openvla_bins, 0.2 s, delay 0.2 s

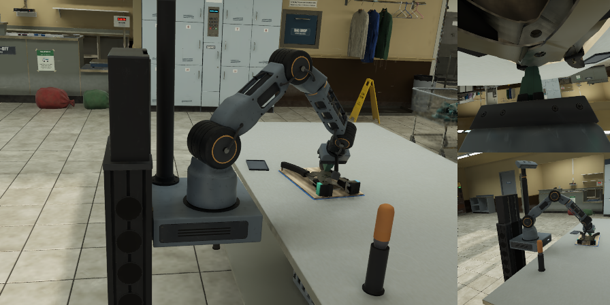R 354 46 1633, -12 55 83, -99 -1 -14, 0. Base. Camera 567, 5 -96 -29

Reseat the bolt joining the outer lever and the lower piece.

128 129 128 128 128 128 1 128 128 128
